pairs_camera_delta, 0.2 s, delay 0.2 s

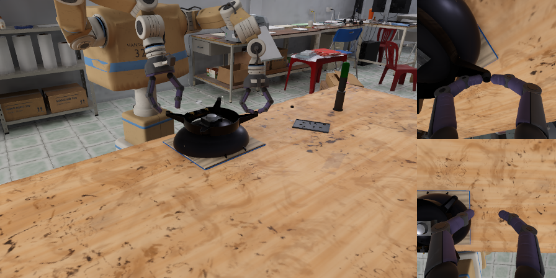R -122 -100 953, 20 97 16, -80 26 -54, 46, tips 0 -31 146, 0 31 147. L 177 -93 1167, 3 96 27, 99 -6 11, 13, tips 0 15 130, 0 -14 131. Base. Camera 542, 0 -90 -43

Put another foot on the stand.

R: grip=+1 index index_x=+0 index_y=+0 index_z=+0 | L: position x=+0 y=+0 z=+0 grip=+8 thumb thumb_x=+0 thumb_y=+4 thumb_z=+0 index index_x=+0 index_y=-4 index_z=+0
